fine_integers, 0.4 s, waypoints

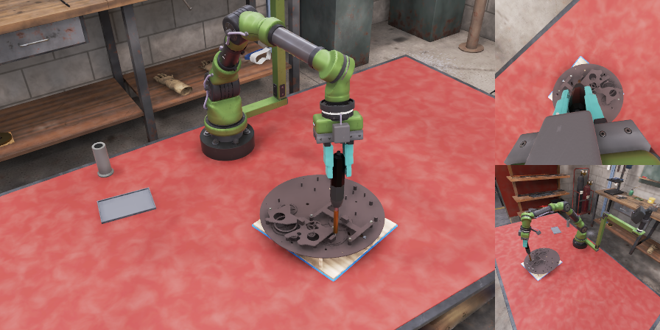R 547 -4 244, 21 -9 -97, -45 -89 -1, 28. Camera 1238 -579 917, -72 37 -59, 50 87 -6
54695,-403,24357,29954,-7156,3570,2845

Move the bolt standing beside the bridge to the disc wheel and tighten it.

54712,-400,23928,29956,-7154,3572,0
